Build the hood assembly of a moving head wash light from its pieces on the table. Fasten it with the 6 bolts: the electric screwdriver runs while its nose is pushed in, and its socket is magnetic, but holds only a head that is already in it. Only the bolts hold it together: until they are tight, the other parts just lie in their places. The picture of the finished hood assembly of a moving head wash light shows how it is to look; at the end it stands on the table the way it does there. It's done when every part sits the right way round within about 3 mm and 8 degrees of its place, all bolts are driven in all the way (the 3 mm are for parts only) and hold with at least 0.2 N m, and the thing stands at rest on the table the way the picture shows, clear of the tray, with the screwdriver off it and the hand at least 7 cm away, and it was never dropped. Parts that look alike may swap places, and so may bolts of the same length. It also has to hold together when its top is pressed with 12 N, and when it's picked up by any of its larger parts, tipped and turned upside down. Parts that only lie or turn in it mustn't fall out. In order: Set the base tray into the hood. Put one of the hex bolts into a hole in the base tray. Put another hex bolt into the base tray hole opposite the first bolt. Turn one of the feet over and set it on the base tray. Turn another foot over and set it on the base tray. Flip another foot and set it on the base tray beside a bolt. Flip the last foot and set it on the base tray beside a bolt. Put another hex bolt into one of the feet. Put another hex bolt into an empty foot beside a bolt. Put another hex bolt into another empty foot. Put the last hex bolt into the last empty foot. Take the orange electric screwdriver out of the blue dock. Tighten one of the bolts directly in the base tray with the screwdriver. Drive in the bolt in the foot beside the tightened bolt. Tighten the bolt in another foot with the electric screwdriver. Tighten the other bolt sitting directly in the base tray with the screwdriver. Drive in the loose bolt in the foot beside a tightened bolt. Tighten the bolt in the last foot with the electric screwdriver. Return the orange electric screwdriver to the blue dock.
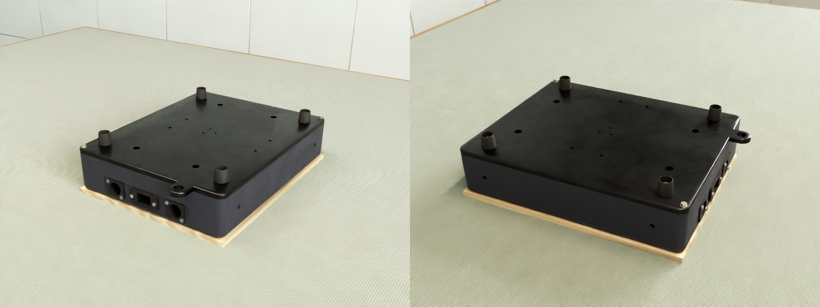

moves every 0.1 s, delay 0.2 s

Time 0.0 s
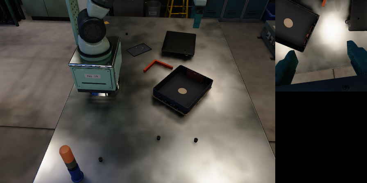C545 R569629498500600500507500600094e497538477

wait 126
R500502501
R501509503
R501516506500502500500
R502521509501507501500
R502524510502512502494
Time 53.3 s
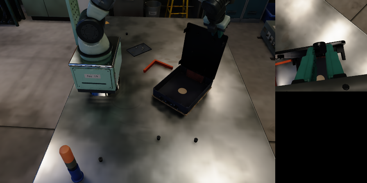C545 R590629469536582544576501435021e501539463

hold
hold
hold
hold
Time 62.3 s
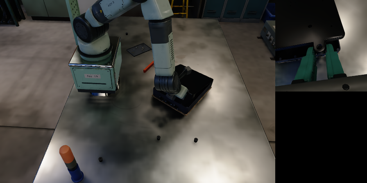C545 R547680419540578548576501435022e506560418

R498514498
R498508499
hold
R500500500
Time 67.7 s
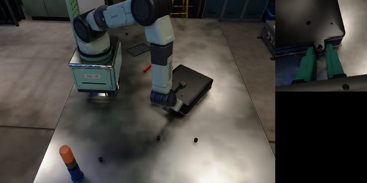C545 R545694417541578548576500435021e509571411

R500503500
R500502500
R501502500
R501501501
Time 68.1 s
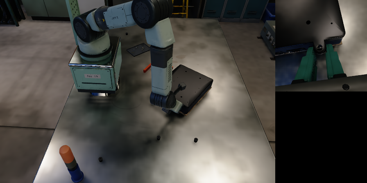C545 R545696417541578548576500435021e509573410

R501501501
R501501501
R501501501
R500501500
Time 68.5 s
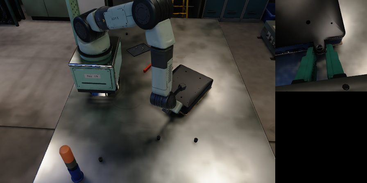C545 R545697417541578548576500435021e510574410

R500499500501500500500
hold
hold
hold
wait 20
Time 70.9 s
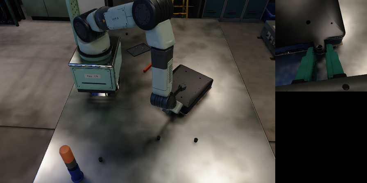C545 R546697418541578548576501435021e510574410

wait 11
R501501501499500500519
hold
hold
hold
hold
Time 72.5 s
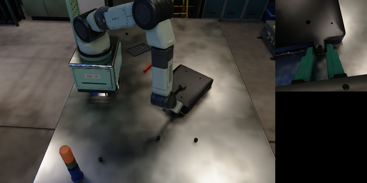C545 R546697418540578548576501435037e510574410

hold
hold
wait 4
Re495500494
hold
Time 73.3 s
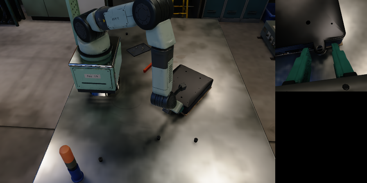C545 R546698418541578548576500435040e510574410

hold
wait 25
R499499499
R496495496
R495488497
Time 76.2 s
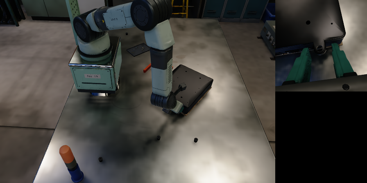C545 R546697418541578548576500435040e509573409

R497479504500498501500
R501475516499495502512
R507476531498491503500
R512479541497487504519
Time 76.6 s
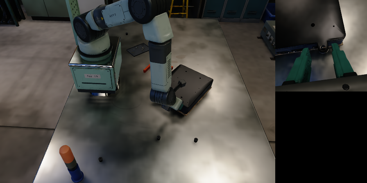C545 R545689420538579548578501437045e507566413

R514482546496484504500
R514485548496484504512
R511486549495484504500
R509487549495483504504
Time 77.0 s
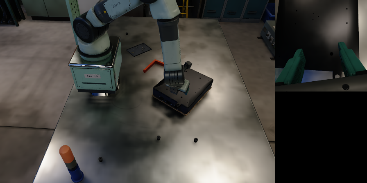C545 R550681439522583551590503456076e511558430

R507489549495483504500
R505490550494484503500
R501492549494484502500
R497493550494484502500
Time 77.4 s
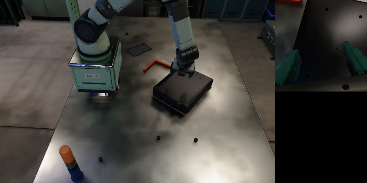C545 R553676461505589546598505480080e514553450

R495494550494483501500
R493495549494483500500
R491498549494484500500
R489500549494484500500
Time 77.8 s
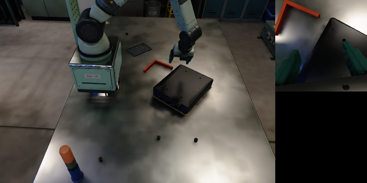C545 R551673483492592537600506505080e513550467

R485500549494484499500
R482500546494484498500
R480501547494483498500
R478504546494483497500
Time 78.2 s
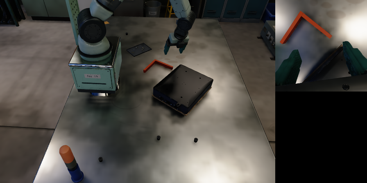C545 R545673504486596526596506528080e509549484

R476506543495484497500
R473507542495484497500
R469508542495484496500
R467510540496484495500
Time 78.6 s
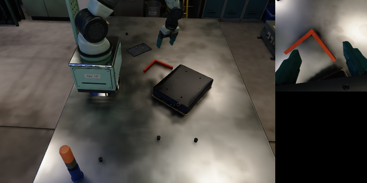C545 R534676524485598514586506551080e502550500

R466511537497483495500
R465513534497483495500
R465515532497484495500
R464516531498484494500
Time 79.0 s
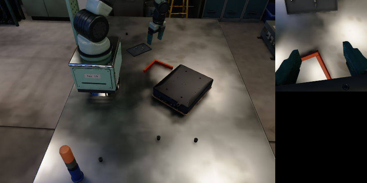C545 R519681540491599505571503571080e492551514

R465516529499485494500
R466516527499486495500
R469514523499490497500
R473512520500495498500
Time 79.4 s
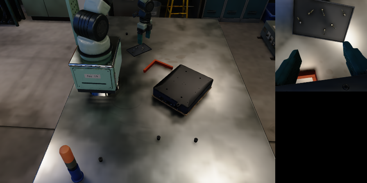C545 R505687552498600501555501584080e483555524

R478510516500498499500
R484507512
R493503506
hold
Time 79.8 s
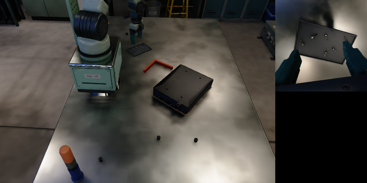C545 R494692560500600500548500588080e472560534

hold
hold
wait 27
R502502500500499500460
R506507500500496500460
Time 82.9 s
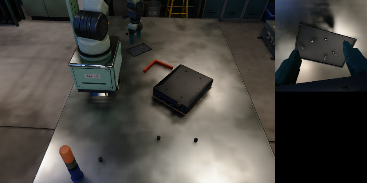C545 R494693561500600500548500588080e472560534

R509511501500492500460
R509511501500487500460
R509511500500483500468
R509511501500482500500
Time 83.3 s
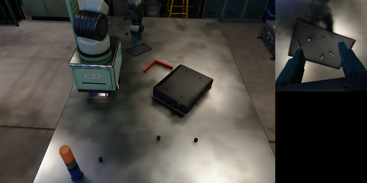C545 R497696561500600500537500593050e476563535

R508512501500482500500
R509512501500482500500
R508512500500484500500
R507511499500487500500
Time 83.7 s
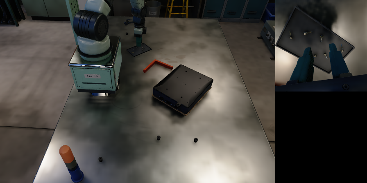C545 R501702561500600500510500599032e482568535

R504508500500492500500
R502504500500496500500
R500501500
hold
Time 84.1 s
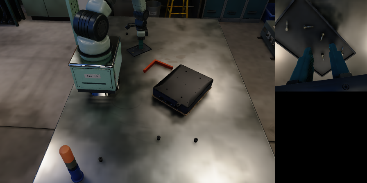C545 R503705561500600500497500600032e485571535

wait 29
R500500500500500500495
R501502500500501500500
R501504500
R501505500500501500495
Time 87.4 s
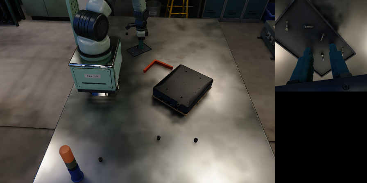C545 R503705561500600500496500600027e485571535

R501504501
R501503501500500500495
R500500499
R499498499500500500494
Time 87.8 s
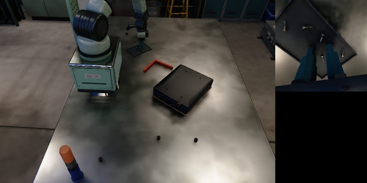C545 R503707561500600500498500600022e486573536

hold
hold
hold
hold
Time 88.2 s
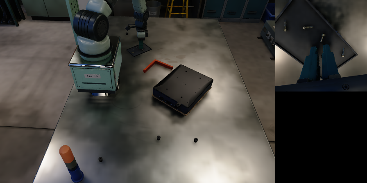C545 R503707561500600500498500600011e486572536

hold
R500500501500500500497
hold
R500500500
R500500499500500500497
hold
R500501500
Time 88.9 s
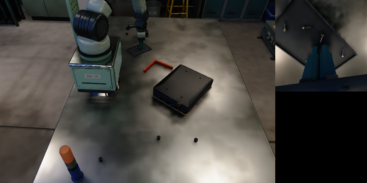C545 R503707561500600500498500600000e486572536

hold
hold
hold
hold
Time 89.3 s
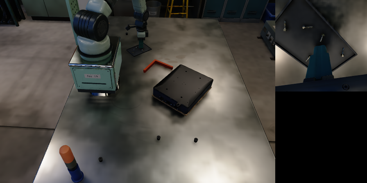C545 R503707561500600500498500600000e486572536

hold
hold
R500500500500500500532
hold
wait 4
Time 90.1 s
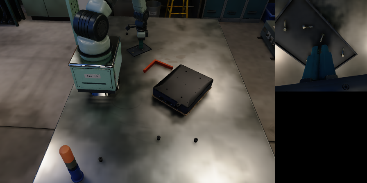C545 R503707561500600500498500600019e486572536

R500499500
R500496500
R500494500
R500494500
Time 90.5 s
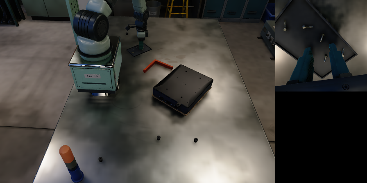C545 R503706561500600500498500600032e486572536

R499495500
R499497500
hold
hold
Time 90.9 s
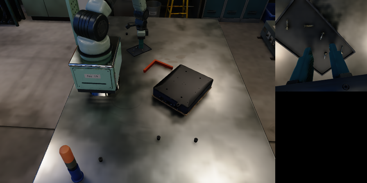C545 R503704561500600500498500600032e485570535

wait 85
R501501502500503500500
R501502504500506500500
R501502504500509500500
R501502504500512500500
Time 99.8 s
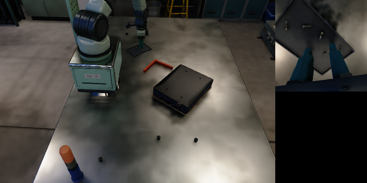C545 R503704561500600500501500600032e485570535

R501502503500511500500
R500503502500508500500
R500502501500504500500
hold
